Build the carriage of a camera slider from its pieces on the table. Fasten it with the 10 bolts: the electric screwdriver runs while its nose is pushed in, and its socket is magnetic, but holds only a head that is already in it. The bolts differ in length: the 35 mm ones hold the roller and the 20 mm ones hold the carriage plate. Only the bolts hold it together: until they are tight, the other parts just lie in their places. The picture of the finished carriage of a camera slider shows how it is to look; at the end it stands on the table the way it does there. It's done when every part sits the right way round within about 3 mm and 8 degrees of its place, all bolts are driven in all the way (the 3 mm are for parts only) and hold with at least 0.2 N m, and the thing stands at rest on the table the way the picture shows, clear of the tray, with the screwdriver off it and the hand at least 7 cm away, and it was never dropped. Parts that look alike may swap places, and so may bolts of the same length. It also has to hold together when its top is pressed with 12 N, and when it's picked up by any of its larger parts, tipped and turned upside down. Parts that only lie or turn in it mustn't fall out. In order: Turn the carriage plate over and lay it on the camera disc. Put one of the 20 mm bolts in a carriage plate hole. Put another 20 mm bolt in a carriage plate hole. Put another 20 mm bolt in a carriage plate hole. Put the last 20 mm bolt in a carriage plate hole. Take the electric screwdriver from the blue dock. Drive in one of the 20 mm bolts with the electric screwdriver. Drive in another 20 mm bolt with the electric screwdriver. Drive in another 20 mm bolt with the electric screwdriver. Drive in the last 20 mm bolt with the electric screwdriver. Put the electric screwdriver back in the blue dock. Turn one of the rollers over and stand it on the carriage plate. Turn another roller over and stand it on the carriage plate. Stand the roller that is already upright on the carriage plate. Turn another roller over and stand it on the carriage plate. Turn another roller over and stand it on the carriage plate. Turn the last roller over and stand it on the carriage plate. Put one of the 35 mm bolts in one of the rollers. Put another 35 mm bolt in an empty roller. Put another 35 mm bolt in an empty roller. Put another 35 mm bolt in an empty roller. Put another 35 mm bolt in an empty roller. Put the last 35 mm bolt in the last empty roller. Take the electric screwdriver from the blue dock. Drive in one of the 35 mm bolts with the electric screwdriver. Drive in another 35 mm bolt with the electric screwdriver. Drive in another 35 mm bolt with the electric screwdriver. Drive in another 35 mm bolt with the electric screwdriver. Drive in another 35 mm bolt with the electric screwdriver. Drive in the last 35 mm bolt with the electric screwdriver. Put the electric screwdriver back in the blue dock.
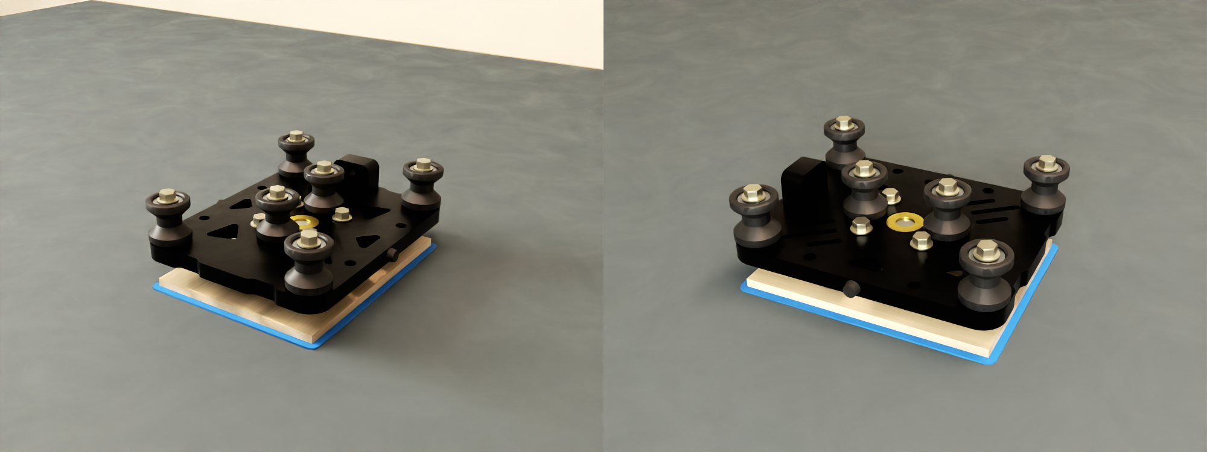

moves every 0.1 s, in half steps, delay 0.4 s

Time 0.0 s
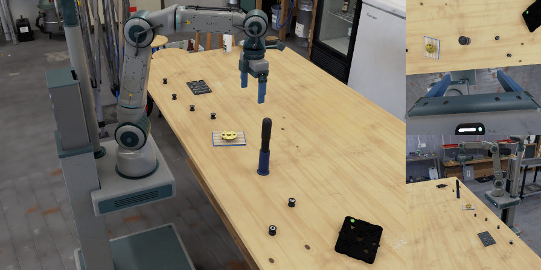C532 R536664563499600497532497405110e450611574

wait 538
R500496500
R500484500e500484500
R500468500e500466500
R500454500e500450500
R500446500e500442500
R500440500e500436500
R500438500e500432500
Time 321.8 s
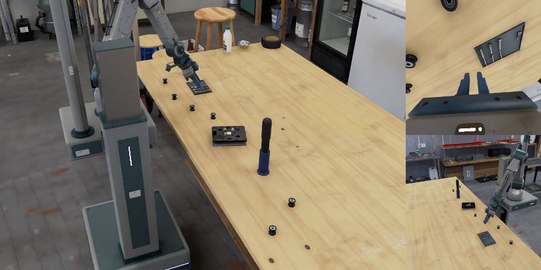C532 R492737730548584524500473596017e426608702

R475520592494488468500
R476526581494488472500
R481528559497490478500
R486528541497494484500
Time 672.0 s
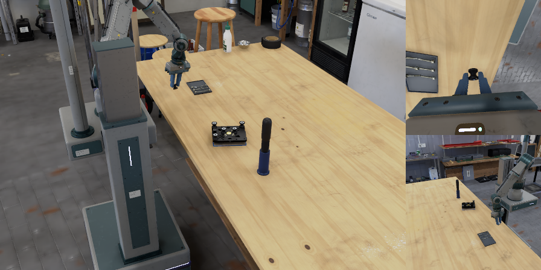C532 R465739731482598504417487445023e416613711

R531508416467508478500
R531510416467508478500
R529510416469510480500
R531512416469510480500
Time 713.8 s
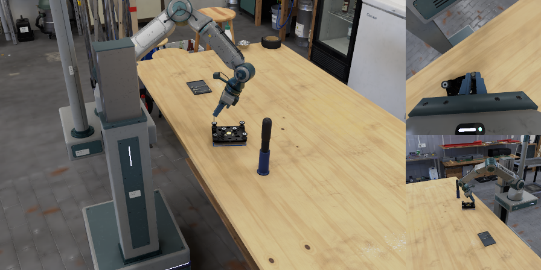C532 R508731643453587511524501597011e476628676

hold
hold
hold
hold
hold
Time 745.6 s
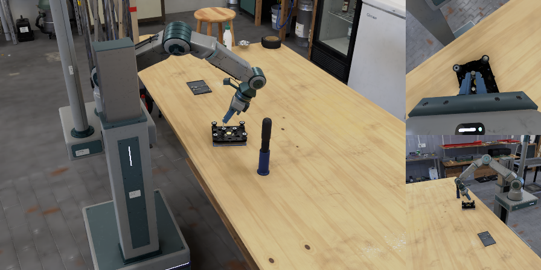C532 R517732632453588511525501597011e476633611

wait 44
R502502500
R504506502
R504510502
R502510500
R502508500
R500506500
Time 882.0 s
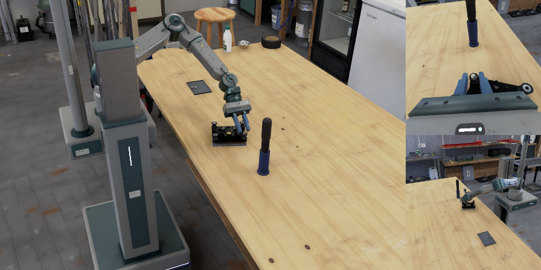C532 R542738624523560423404502472026e465657715

hold
R500500498
R500498500500500500471
hold
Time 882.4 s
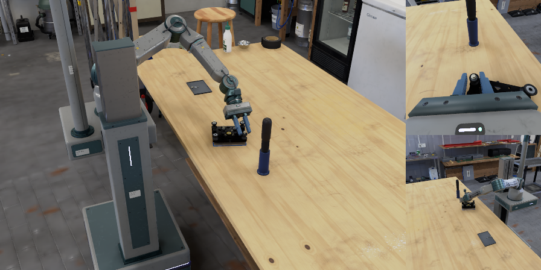C532 R543740623523560423404502472029e466659714

R500500500
hold
hold
R498500498
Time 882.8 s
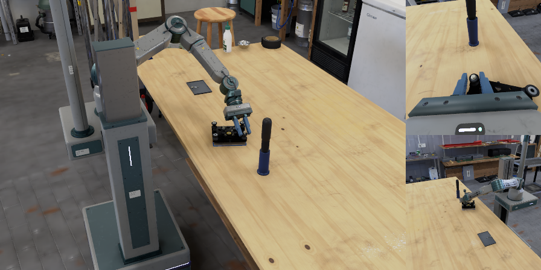C532 R543741622523560423404502472023e467659714

hold
hold
R502500502
hold
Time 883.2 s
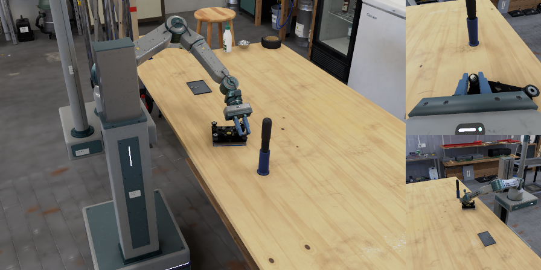C532 R543741622523560423404502472023e467659714

R498500502
R498500500
R500500498
R502500498
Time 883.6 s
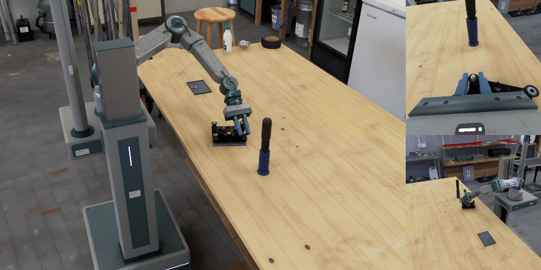C532 R543741622523560423404502472023e467659714

R500500502
R498500502
R500500498
hold
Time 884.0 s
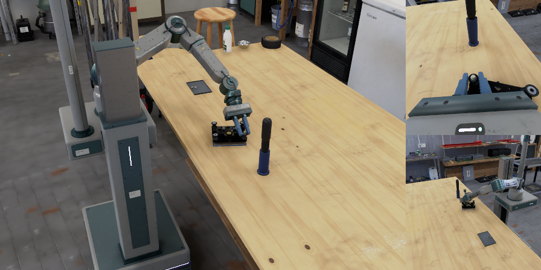C532 R543741622523560423404502472023e467659714

hold
R498500502
hold
hold
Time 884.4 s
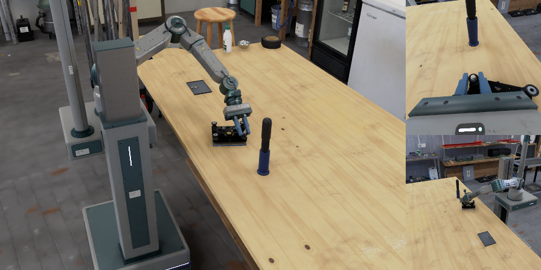C532 R543741622523560423404502472023e467659714

hold
hold
hold
hold
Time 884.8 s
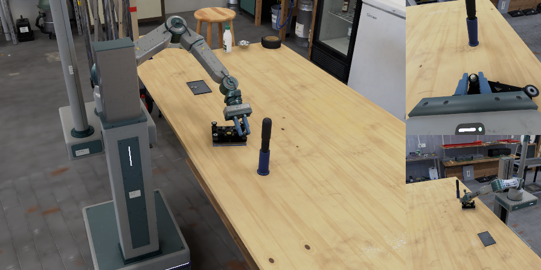C532 R543741622523560423404502472023e467659714

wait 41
R500500500500500500515
R500500500500500500506
hold
hold
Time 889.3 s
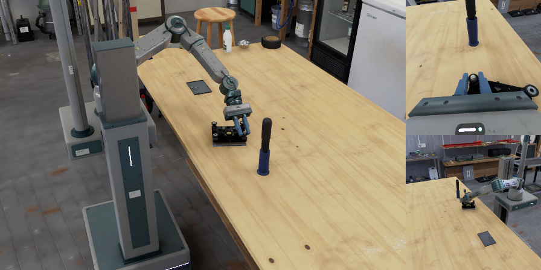C532 R543741622523560423404502472023e467659714

hold
hold
hold
hold
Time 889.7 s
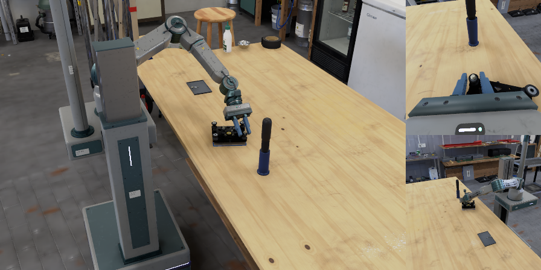C532 R543741622523560423404502472029e467659714

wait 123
R500498500
R500492500
R498484502
R496476508502502498500
R491472521506506496500
R486470537512510493500
R479476553518514493500
R472484570522518491500
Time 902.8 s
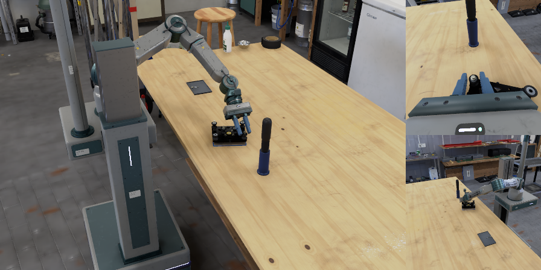C532 R543739622523560423404502472029e466658714

R466490580523522489500
R465492586525524487500
R465492586527524486497e458448500
R463494584527522486507
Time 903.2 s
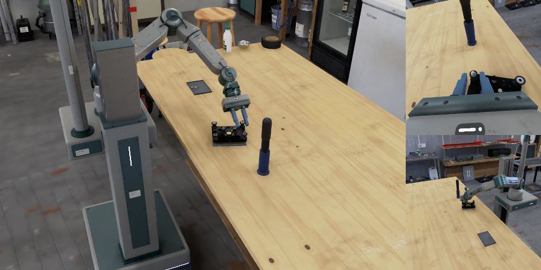C532 R540734629521565427403508479029e461650715

R463498584527522488507
R463500588527524488500
R465502588527524488507
R463502586527524486500
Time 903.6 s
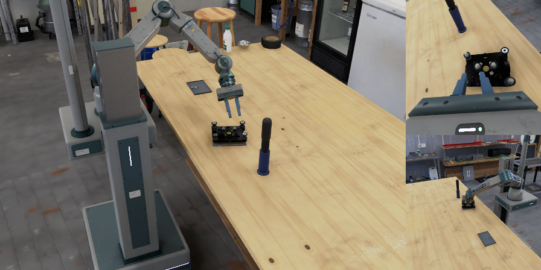C532 R533732644517574435402518494029e452640716

R463502584527522486500
R465502584527522486500
R465502586527522488496
R465504586527524488500
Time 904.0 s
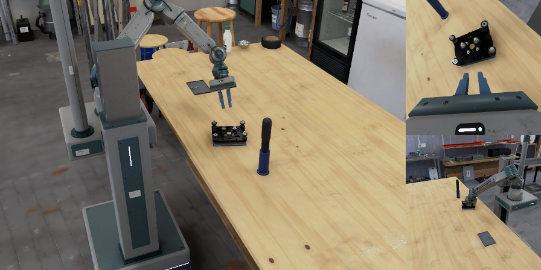C532 R526731661515584448405526515021e444632717

R463506586527524488500
R465508588527522486500
R463508588527522486500e462480496
R463508588527522486500
